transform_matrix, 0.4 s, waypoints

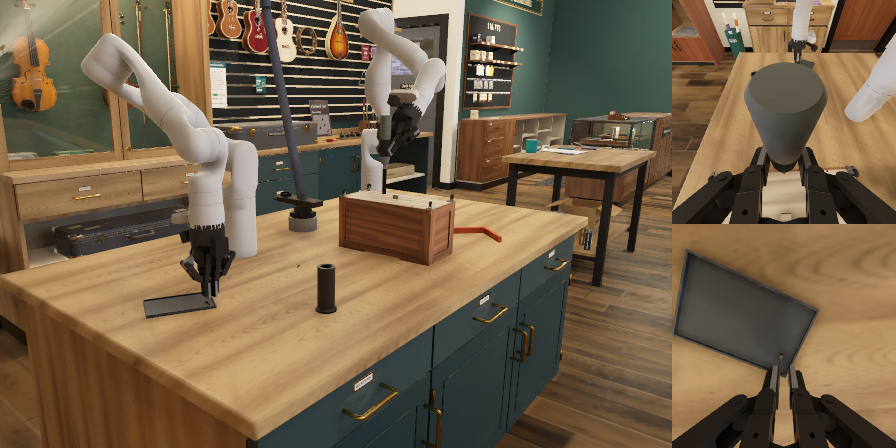R 314 -634 47, 0 0 -100, 6 100 0, 10. L 387 -63 317, 0 -77 -64, -100 0 0, 30. Camera 1226 -1304 464, -62 75 -24, 77 64 1
right matrix: -0.998 0.061 -0.005 0.314 0.061 0.998 -0.003 -0.634 0.005 -0.003 -1.000 0.047; gripper: 0.010
left matrix: 0.003 -1.000 -0.004 0.387 -0.643 0.001 -0.766 -0.063 0.766 0.005 -0.643 0.317; gripper: 0.030

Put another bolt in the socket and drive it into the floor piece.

right matrix: -0.996 0.088 -0.005 0.314 0.088 0.996 -0.002 -0.631 0.005 -0.003 -1.000 0.043
left matrix: 0.003 -1.000 -0.003 0.388 -0.642 0.000 -0.767 -0.065 0.767 0.004 -0.642 0.330; gripper: 0.000
